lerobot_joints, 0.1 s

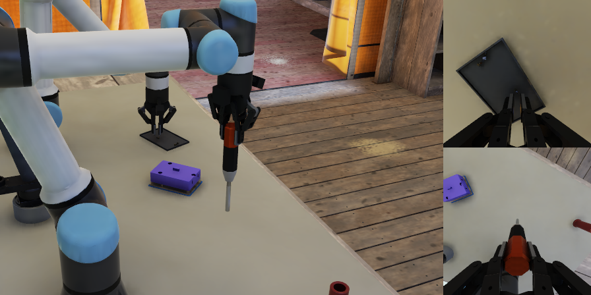R joints -5 -21 111 90 90 -30, 412 -316 317, 0 1 -100, 42 -91 0, 32. L joints -4 5 136 140 91 74, 449 317 42, -1 1 -100, -98 21 1, 10. Camera -117 -1371 876, 39 80 -45, 91 -41 4
{"right_j1.pos": -5.1, "right_j2.pos": -20.7, "right_j3.pos": 111.3, "right_j4.pos": 90.5, "right_j5.pos": 89.7, "right_j6.pos": -29.8, "right_grip.pos": 38, "left_j1.pos": -4.1, "left_j2.pos": 4.5, "left_j3.pos": 136.2, "left_j4.pos": 140.4, "left_j5.pos": 90.9, "left_j6.pos": 73.7, "left_grip.pos": 12}

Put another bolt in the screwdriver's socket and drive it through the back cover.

{"right_j1.pos": -5.1, "right_j2.pos": -20.7, "right_j3.pos": 111.1, "right_j4.pos": 90.3, "right_j5.pos": 89.7, "right_j6.pos": -29.8, "right_grip.pos": 27, "left_j1.pos": -3.7, "left_j2.pos": 4.4, "left_j3.pos": 136.1, "left_j4.pos": 140.0, "left_j5.pos": 91.4, "left_j6.pos": 83.5, "left_grip.pos": 12}
